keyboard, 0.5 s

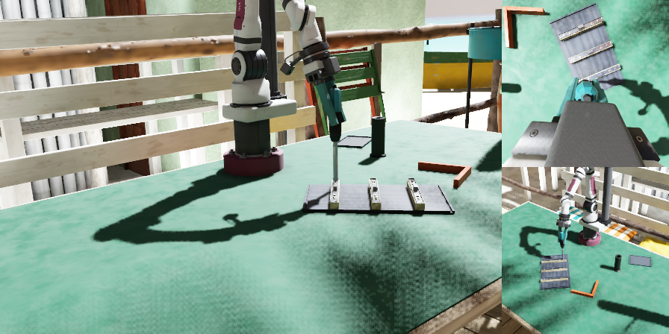R 187 219 1191, 28 94 -21, -61 0 -79, 27. Camera 396, -1 26 96, 100 5 0

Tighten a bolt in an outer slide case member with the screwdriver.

> d1 f3 x26
